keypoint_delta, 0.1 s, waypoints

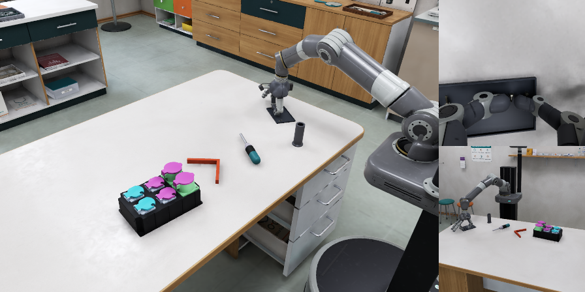R 284 909 1616, -5 100 7, -13 -8 99, 5, tips 0 -15 156, 30 124 157, 0 13 160, -30 125 157. Base. Camera 915, 1 57 82, 100 -1 0

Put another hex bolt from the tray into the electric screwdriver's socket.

R500503500501501497500500505t500498503i500500500m500500500r500501500
